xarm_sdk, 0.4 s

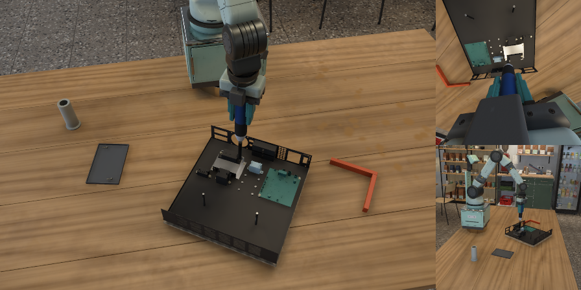R 412 -22 227, -1 0 -100, -49 -87 0, 32. Camera 1050 -164 892, -64 8 -76, 15 99 -2
arm.set_servo_cartesian([411.5, -21.8, 227.1, 179.7, 0.8, -29.6])
arm.set_gripper_position(289)

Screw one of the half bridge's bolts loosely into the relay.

arm.set_servo_cartesian([413.2, -23.0, 225.6, 180.0, 0.9, -2.2])
arm.set_gripper_position(8)
